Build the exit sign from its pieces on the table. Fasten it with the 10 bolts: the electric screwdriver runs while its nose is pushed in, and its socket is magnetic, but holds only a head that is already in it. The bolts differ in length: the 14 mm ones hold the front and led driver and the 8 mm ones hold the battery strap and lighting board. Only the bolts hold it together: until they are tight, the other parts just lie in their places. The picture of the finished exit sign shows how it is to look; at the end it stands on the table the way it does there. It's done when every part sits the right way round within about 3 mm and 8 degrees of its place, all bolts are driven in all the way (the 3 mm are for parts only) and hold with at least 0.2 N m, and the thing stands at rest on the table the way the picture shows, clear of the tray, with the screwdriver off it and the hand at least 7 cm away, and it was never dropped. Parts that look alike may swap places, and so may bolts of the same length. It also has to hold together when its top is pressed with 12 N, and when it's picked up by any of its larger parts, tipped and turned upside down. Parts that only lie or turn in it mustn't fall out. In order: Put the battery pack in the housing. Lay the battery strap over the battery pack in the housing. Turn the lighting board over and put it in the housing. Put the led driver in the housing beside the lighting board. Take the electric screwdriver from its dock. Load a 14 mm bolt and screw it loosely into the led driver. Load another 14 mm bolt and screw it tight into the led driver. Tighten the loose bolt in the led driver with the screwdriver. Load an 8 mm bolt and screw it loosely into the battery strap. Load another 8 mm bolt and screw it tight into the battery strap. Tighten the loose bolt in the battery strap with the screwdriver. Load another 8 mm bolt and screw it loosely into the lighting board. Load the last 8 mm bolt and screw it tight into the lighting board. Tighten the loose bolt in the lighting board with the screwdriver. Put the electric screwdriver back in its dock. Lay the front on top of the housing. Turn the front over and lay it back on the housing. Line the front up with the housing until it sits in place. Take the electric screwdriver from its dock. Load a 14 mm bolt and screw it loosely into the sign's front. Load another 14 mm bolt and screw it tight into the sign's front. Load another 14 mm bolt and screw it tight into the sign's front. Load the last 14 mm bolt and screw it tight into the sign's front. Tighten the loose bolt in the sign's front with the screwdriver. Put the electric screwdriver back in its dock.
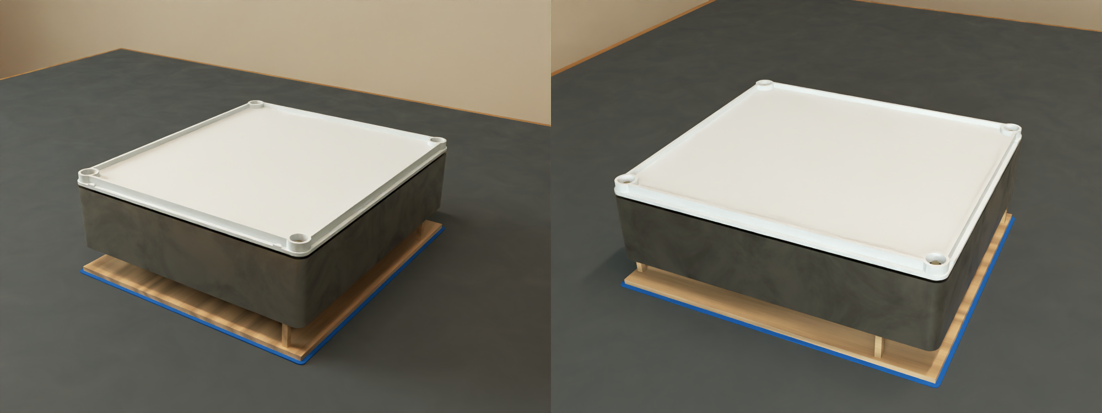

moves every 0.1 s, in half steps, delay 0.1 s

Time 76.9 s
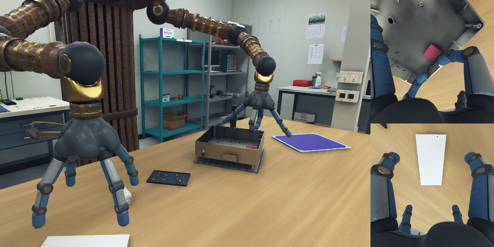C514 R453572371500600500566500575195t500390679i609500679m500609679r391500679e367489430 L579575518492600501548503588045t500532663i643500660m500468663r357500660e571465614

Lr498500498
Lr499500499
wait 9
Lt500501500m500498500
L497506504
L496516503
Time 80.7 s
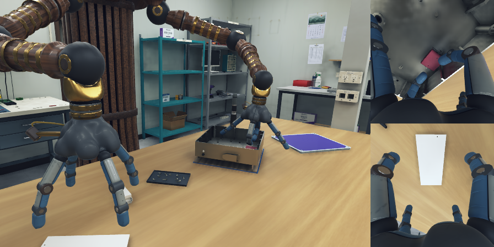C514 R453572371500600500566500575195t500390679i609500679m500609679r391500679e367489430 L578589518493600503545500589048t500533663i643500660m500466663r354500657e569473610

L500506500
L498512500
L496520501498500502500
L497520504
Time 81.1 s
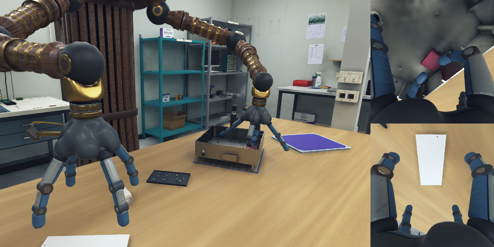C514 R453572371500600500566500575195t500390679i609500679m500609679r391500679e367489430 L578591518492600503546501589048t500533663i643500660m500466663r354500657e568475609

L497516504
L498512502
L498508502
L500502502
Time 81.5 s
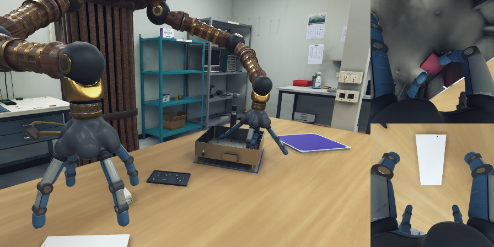C514 R453572371500600500566500575195t500390679i609500679m500609679r391500679e367489430 L577595518492600502545502589048t500533663i643500660m500466663r354500657e567478609

hold
Lt500497500i503500497m500503500
Lt500496500m500505500
hold
Li503500497m500506500
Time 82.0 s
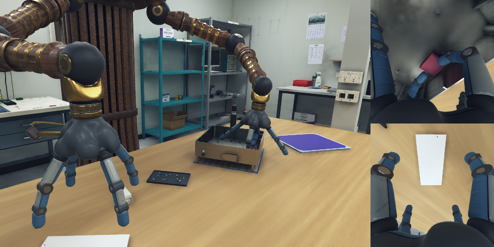C514 R453572371500600500566500575195t500390679i609500679m500609679r391500679e367489430 L577595518492600502545502589042t500530663i643500661m500469663r354500657e567478609

Lt500497500m500506500
Lt500494500m500506500
Lm500506499
Lt500499499m500503498
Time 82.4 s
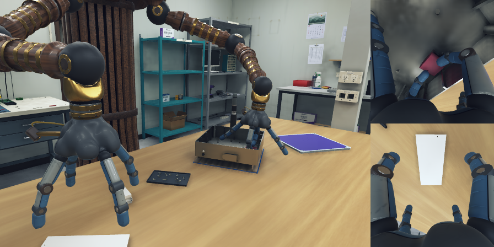C514 R453572371500600500566500575195t500390679i609500679m500609679r391500679e367489430 L577595518492600502545502589034t500527664i642500661m500474664r354500657e567478609

Lt500497496i502500498m500506495r504500503
Lt500496496i497500503m500508494r507500506
Li493500505r508500506
Li492500506m500508496r508500506
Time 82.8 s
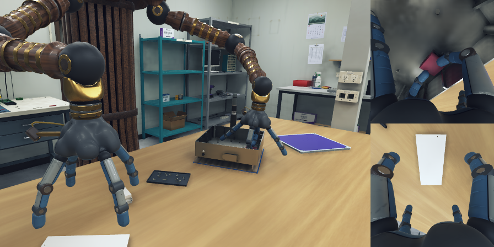C514 R453572371500600500566500575195t500390679i609500679m500609679r391500679e367489430 L577595518492600502545502589034t500528663i640500663m500474663r359500661e567478609

Li492500506r508500506
Li492500505r508500505
Lr508500505
Li497500502r508500505
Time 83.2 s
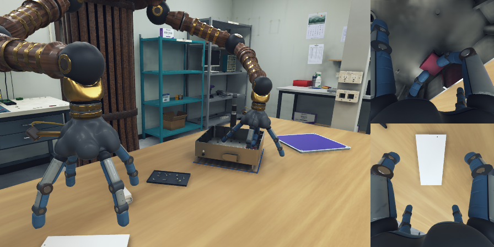C514 R453572371500600500566500575195t500390679i609500679m500609679r391500679e367489430 L577595518492600502545502589034t500528663i629500671m500474664r369500668e567478609

Li494500503r508500505
Lr508500505
Li496500502r509500504
L500498502i496500502r508500504
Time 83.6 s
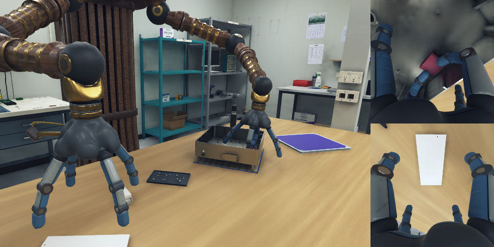C514 R453572371500600500566500575195t500390679i609500679m500609679r391500679e367489430 L577595518492600502545502589034t500528663i622500674m500474664r378500674e567478609

L500494502i496500502
L502492502
L500492502i497500501
Li498500501
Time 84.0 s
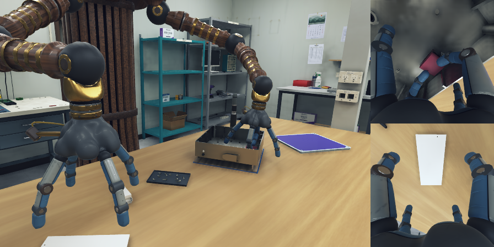C514 R453572371500600500566500575195t500390679i609500679m500609679r391500679e367489430 L578594518492600502545502589034t500528663i619500676m500474664r384500677e567477609

L500496500i498500501
Li498500501
hold
Li499500500
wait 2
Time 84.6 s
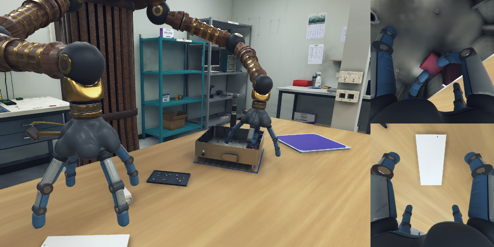C514 R453572371500600500566500575195t500390679i609500679m500609679r391500679e367489430 L578594518492600502545502589034t500528663i615500677m500474664r385500677e567477609

L498498502
L498494502
L497490504
L499488504
L499490504
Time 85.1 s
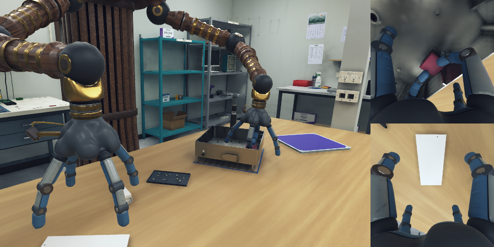C514 R453572371500600500566500575195t500390679i609500679m500609679r391500679e367489430 L577593518492600502545502589034t500528663i615500677m500474664r385500677e568477609

L497492506500500498500
L497494506
L497496504
Le501496490
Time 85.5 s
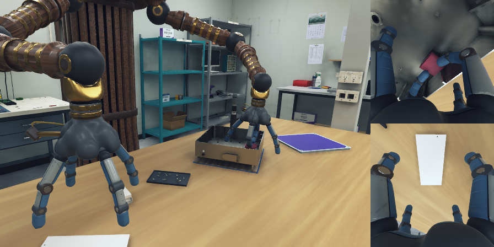C514 R453572371500600500566500575195t500390679i609500679m500609679r391500679e367489430 L577591518493600502546501589034t500528663i615500677m500474664r385500677e568476610

hold
hold
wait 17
L500500502
L502502502
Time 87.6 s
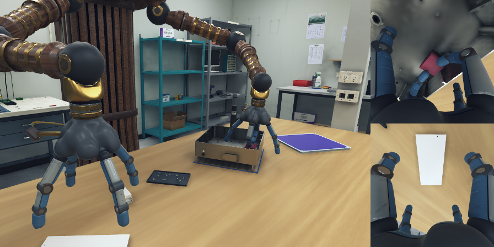C514 R453572371500600500566500575195t500390679i609500679m500609679r391500679e367489430 L577591518493600503546501589034t500528663i615500677m500474664r385500677e568475610

L500506502498502500500m500508495
L500510500498502502500
L500510500498500502500
L500510500
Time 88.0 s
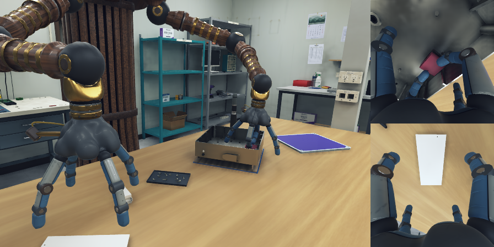C514 R453572371500600500566500575195t500390679i609500679m500609679r391500679e367489430 L577593518492600502546502589034t500528663i615500677m500474664r385500677e568476610

L500508502
L500504502
L500502502
L500502502
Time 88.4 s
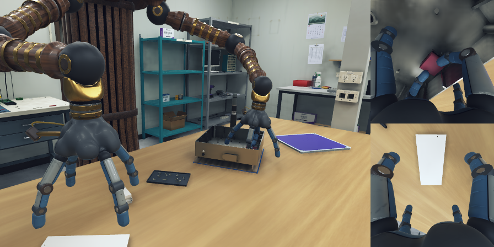C514 R453572371500600500566500575195t500390679i609500679m500609679r391500679e367489430 L578595518492600501546503589034t500528663i615500677m500474664r385500677e567478610

L500502502
L500502502
hold
hold
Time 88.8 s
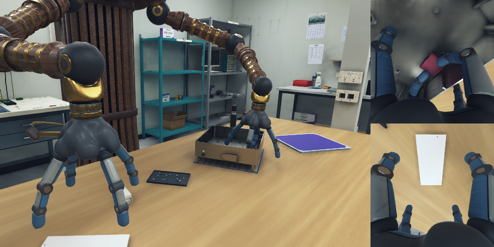C514 R453572371500600500566500575195t500390679i609500679m500609679r391500679e367489430 L578596518492600501546503589034t500528663i615500677m500474664r385500677e567478609

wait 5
Lt500496498m500506496
Lt500499500m500502499
Lt500501500m500499500
Lt500502500
Lt500503500m500497500
Lt500504500m500496500
Lt500506500i506500497m500492500r494500497
Lt500505501i516500491r483500491
Lt500504501i520500488m500497500r483500491
